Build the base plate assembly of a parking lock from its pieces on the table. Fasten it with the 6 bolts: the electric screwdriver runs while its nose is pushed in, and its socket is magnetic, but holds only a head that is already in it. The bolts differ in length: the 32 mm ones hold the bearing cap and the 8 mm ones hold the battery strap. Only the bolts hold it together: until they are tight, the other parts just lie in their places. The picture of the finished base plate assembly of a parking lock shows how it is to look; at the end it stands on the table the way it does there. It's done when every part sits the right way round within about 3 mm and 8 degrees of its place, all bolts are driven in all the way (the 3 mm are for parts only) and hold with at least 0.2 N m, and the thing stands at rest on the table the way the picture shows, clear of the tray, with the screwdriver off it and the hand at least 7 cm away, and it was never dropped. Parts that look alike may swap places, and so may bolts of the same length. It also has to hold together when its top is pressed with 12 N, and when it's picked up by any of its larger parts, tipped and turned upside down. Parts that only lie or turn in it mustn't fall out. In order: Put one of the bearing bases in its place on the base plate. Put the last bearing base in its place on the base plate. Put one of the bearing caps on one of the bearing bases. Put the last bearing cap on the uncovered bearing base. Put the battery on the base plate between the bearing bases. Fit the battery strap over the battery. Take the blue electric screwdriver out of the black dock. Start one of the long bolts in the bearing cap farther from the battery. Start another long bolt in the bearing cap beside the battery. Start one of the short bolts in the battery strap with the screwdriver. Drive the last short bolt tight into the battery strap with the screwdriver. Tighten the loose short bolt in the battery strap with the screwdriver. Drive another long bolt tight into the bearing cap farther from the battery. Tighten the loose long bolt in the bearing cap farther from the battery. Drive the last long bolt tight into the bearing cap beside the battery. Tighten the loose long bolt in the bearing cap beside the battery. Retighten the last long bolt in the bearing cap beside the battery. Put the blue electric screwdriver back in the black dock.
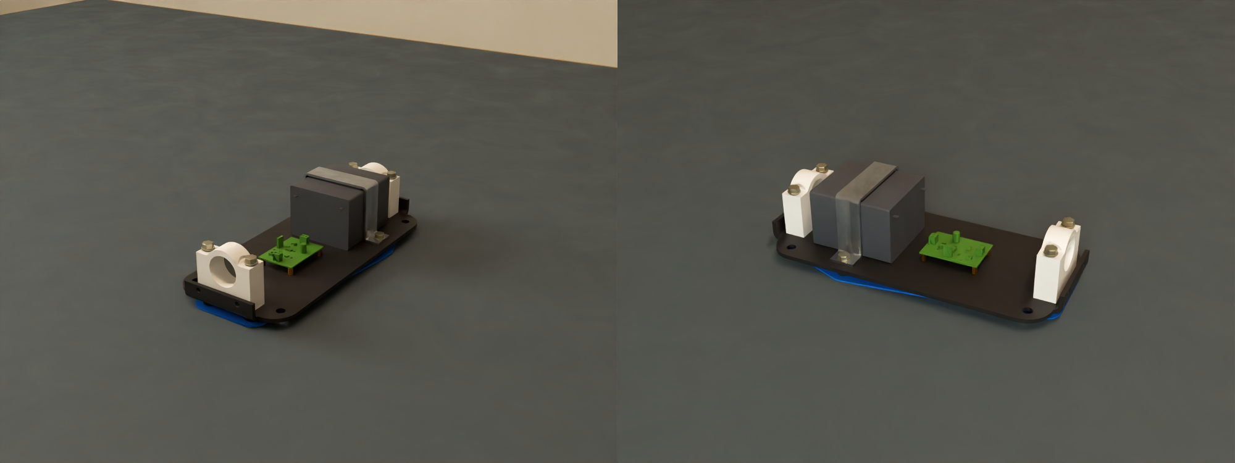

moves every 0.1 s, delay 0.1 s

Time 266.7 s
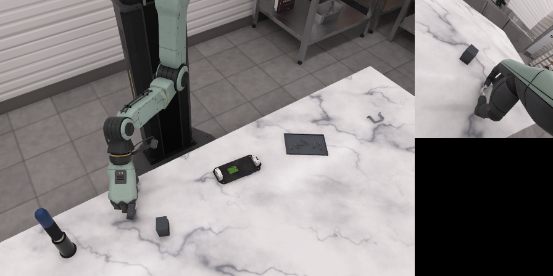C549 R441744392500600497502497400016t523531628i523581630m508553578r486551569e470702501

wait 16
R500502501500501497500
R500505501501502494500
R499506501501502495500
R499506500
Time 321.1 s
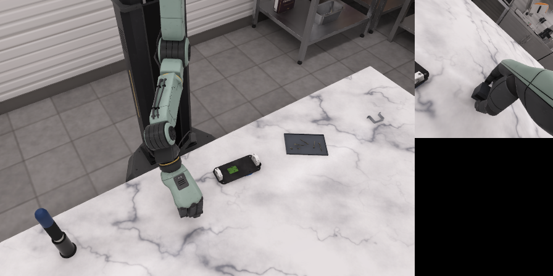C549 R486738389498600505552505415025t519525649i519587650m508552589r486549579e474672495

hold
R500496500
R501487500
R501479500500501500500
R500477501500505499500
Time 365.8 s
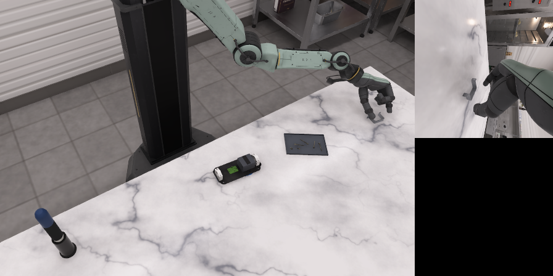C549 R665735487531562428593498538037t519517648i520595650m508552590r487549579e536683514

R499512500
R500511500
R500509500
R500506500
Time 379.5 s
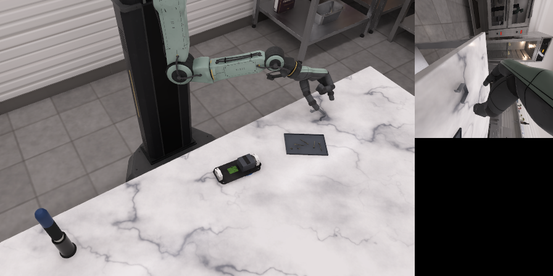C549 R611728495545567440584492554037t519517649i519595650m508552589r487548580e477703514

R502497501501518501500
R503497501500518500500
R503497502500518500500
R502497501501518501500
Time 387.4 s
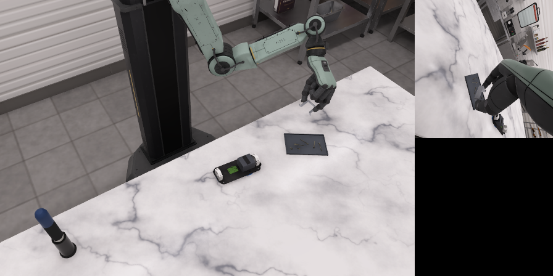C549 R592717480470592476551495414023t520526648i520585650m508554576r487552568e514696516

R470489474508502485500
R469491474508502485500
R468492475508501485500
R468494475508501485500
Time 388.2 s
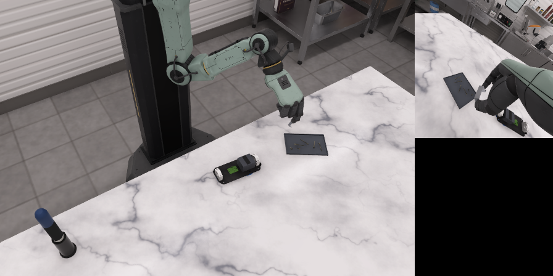C549 R568711460515599502546495411023t520527648i520584650m508554576r487552568e478703513

R477501480505501489500
R478502481505501489500
R478503482506501489500
R478503482506502490500
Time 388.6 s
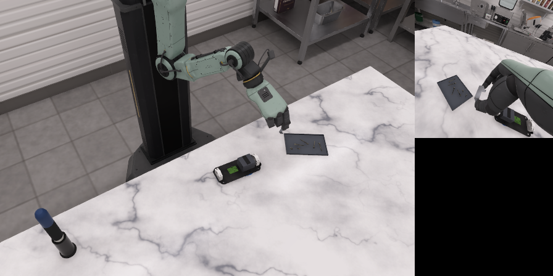C549 R558711452532594511544495410023t520527648i520584650m508554576r487552568e468703519

R478504482505502490500
R478505482505501490500
R477506481505501490500
R477506481504501491500
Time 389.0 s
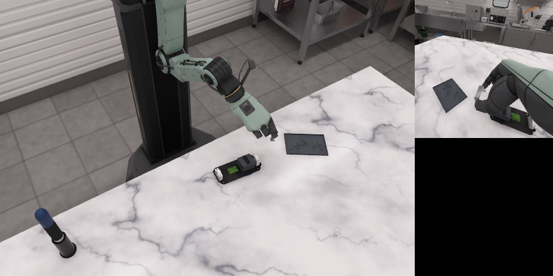C549 R549712444547586518542496409023t520527648i520584650m508554576r487552568e467702526

R476508481505501491500
R474512480505501491500
R473515478505501491500
R477519481505501492500
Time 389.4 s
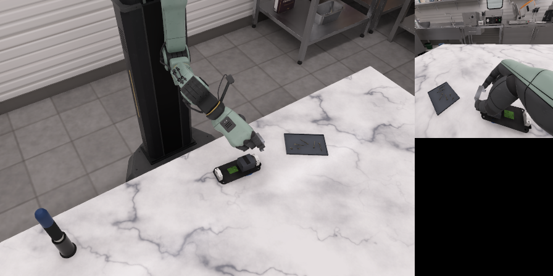C549 R538716436559577523541497409023t520527648i520584650m508554576r487552568e471702528

R483524485504501493500
R489523490502501496500
R493518494
R497510497
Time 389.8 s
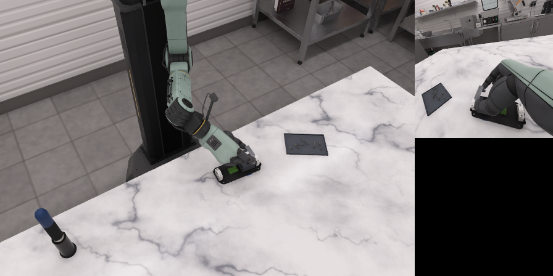C549 R532725430566570526539497408023t520527648i520584650m508554576r487552568e474703526

R499504499
hold
hold
hold
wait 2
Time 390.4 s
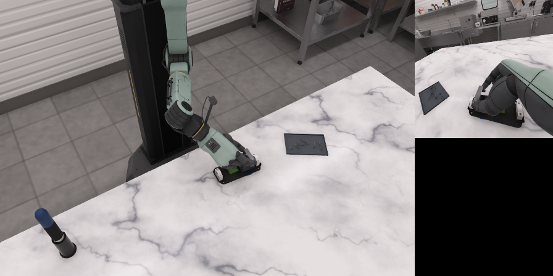C549 R531727430566571526539497408023t520527648i520584650m508554576r487552568e474703526

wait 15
Rt500513498
hold
hold
hold
hold
hold
Rt502513498
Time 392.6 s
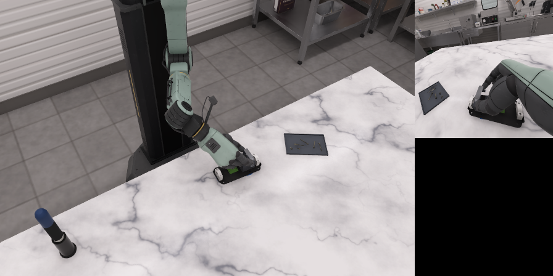C549 R531727430566571526539497408023t519526649i520584650m508554576r487552568e474703526

hold
hold
hold
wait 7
R499500501501499500500
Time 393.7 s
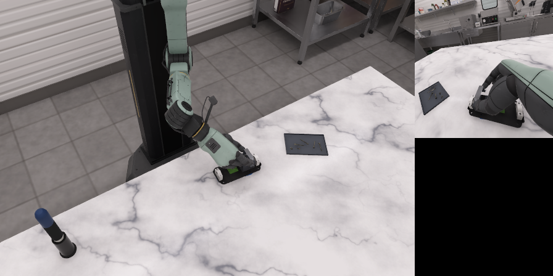C549 R531727430566571526539497408023t519526649i520584650m508554576r487552568e474703526

R498501502
R498503501501499500500
R499504501
R500504500
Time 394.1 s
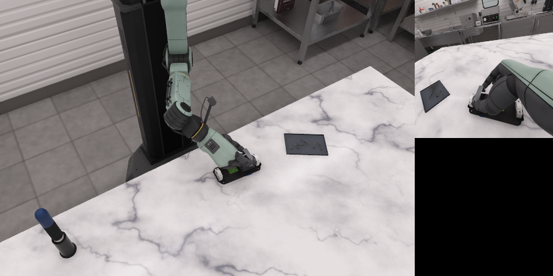C549 R530728430566570528540499408023t519526649i520584650m508554576r487552568e475703525

R500505500
R500506500
R500508501
R500510501
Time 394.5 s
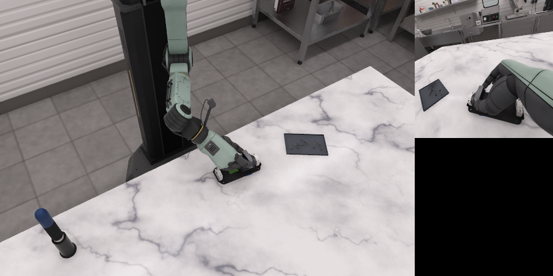C549 R530731430566570528540499409023t519526649i520584650m508554576r487552568e475703526

R500510500
R500509499
R500508500
R500507500t501514497
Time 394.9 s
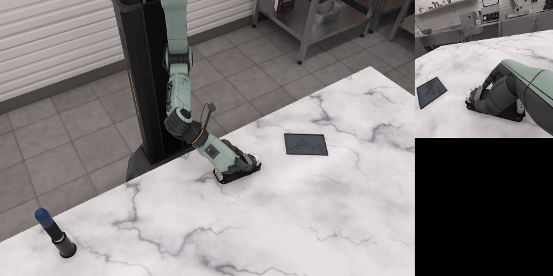C549 R530735430566570528540499409023t519526649i520584650m508554576r487552568e475703526

R500505500
R500503500
Rt501513497
hold
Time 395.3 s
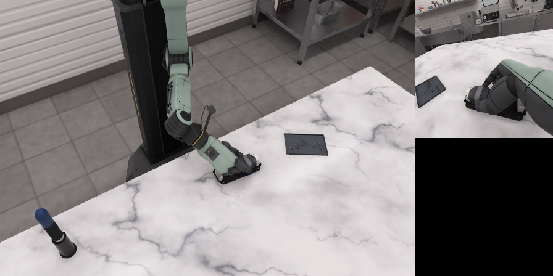C549 R530737430566570528540499409023t520527649i520585650m508554576r487552568e475703526

hold
Ri502488498
hold
hold
Rt501511498i501488498
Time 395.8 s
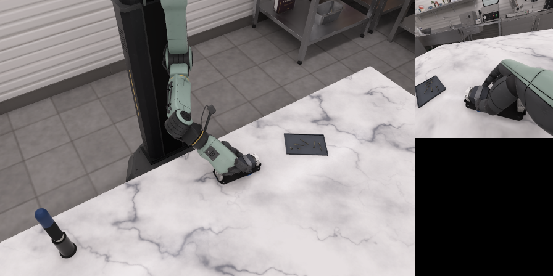C549 R530737430566570528540499409021t520528648i520583650m508554576r487552568e475703526

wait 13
Rt500506499i501494499
Rt500501500i500499500
Rt500499500i500501500
hold
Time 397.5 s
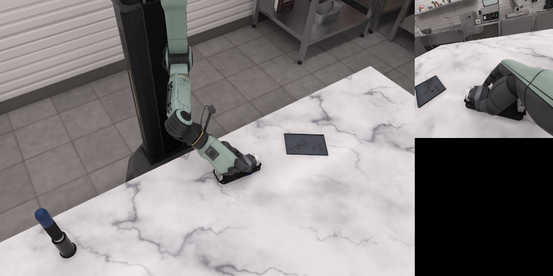C549 R530737430566570528540499409022t520527648i520584650m508554576r487552568e475703526

Rt500498500i500502500
Rt500498500i500502500
Rt500495500i500506500m500499502r500499502
Rt500493500i500508500m500499507r500498506
Rr500499506
Rm500500507r500499507
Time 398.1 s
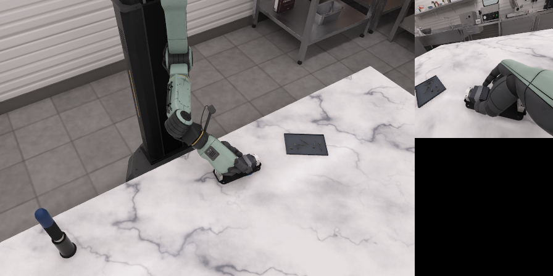C549 R530737430566570528540499409031t519522648i520591650m508553580r487550572e475703526

Rm500500507r500499506
Rr500498505
hold
Rm499500502
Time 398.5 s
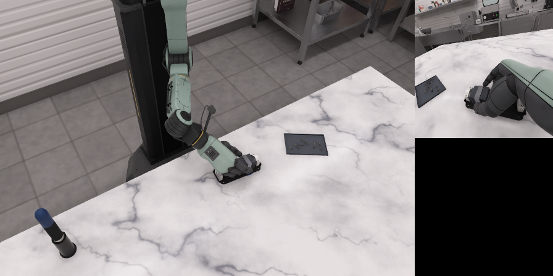C549 R530737430566570528540499409034t519519648i520593650m508553589r487549579e475703526

hold
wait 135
R500492501
R500482502
R500469502500500502500
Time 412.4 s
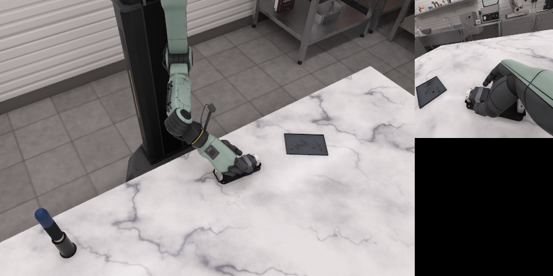C549 R530734430566570528540499408034t519519648i520593650m507552590r487548579e475702526

R500458501499500504500
R499468500
R500487499499500501500
hold
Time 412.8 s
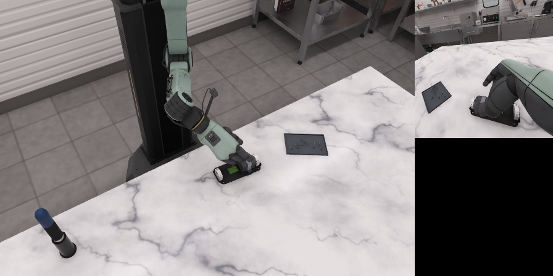C549 R530721431563573527540499408034t519519648i520593650m507552590r487548579e474703525

hold
hold
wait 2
Rt515506501i501503499m500501503r500500501
Rt548531493i504497492m500505512r499502510
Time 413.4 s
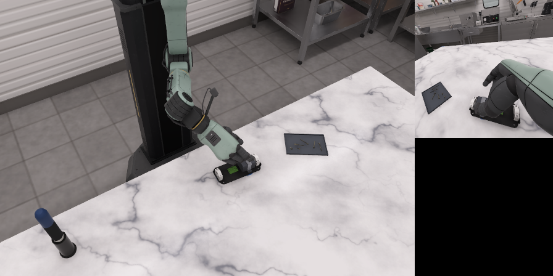C549 R530721431563573526540499408034t520519648i520593650m507552590r487548579e474703525

Rt562557475i507498483m499522528r498509524
Rt546576455i507500480m499536535r497529538
Rt512569451i505507485m499540528r497538535
Rt494542469i503507493
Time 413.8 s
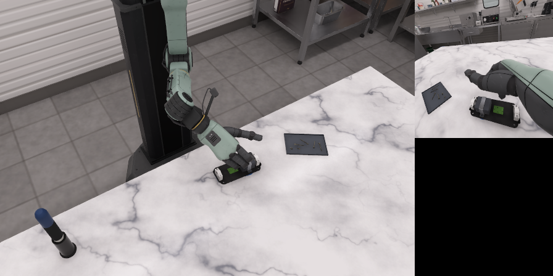C549 R530721431563573526540499408000t588586617i528591631m506580624r484565613e474703525

Rt494518485i502504497m500515505r499516508
Rt497504498r500510502
Rt498500502
Rt498500501
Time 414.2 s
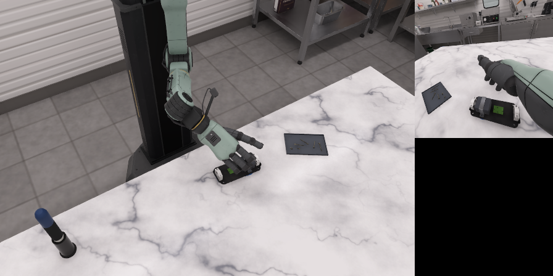C549 R530721431563573526540499408000t580614595i530596626m506601633r483592627e474703525

hold
hold
R494496497500500502500
R482486488497500508500
R470480478495500513500
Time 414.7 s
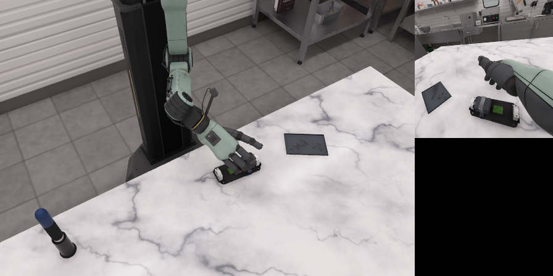C549 R529720430562574526540499408000t579614595i530596626m506601633r483594626e475703524

R464483474494500515500
R461489473493500517500
R462493475493499518500
R464494477493499518500
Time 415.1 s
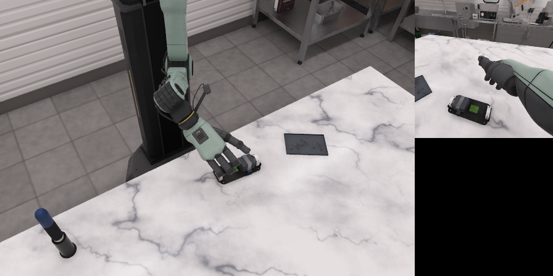C549 R514714420545587519540499408000t579614595i530596626m506601633r483594626e475703512

R465496477493500518500
R467497478493500518500
R469498479493500518500
R470498480492500518500
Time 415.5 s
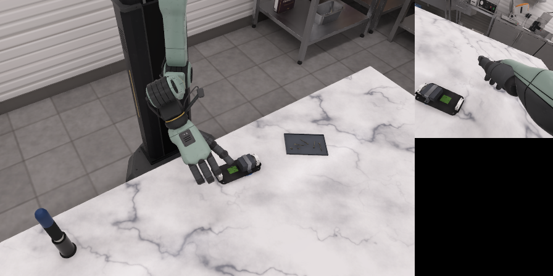C549 R497712409521597510540501408000t579614595i530596626m506601633r483594626e474703503

R471498482493500518500
R471497482493500518500
R471498481492499518500
R471500482492499518500
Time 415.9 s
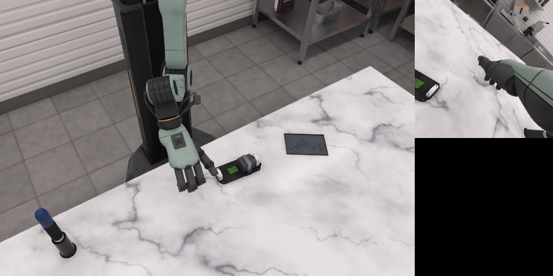C549 R483711401495600499539501408000t579614595i530596626m506601633r483594626e474702498

R472500482492500518500
R472500482492500518500
R471500482493500518500
R470500481493500518500
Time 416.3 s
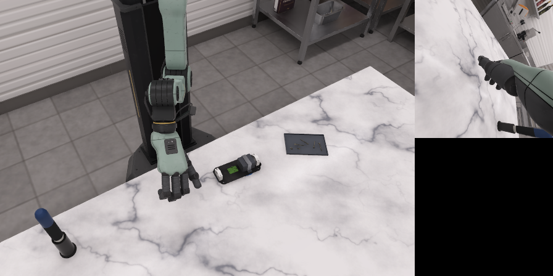C549 R469711392469594488539502408000t579614595i530596626m506601633r483594626e474702497

R469500480492500518500
R469500480492500518500
R469499481492500518500
R468499480492499518500
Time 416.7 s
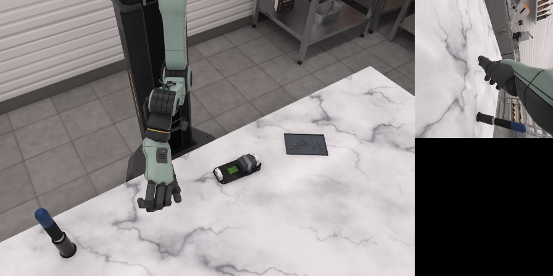C549 R454710384445581480538503408000t579614595i530596626m506601633r483594626e474702496

R467500479492499518500
R464501477492500518500
R461501476492500518500
R459501476492499517500
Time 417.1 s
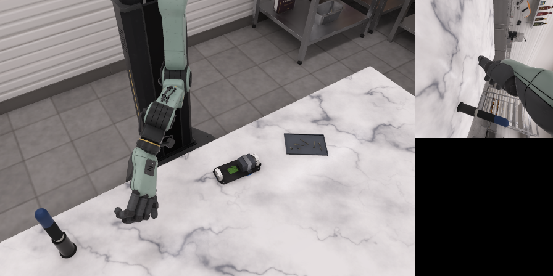C549 R439709374426562473537503407000t579614595i530596626m506601633r483594626e474702496

R458502476493499516500
R457502477494499514500
R459502479495499512500
R464502484496499508500
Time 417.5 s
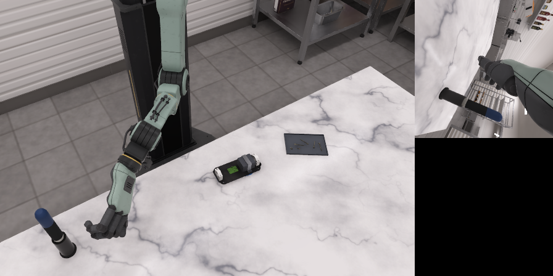C549 R420709363414540468536503407000t579614595i530596626m506601633r483594626e471701491

R472501490
R481501495
R491501498
hold
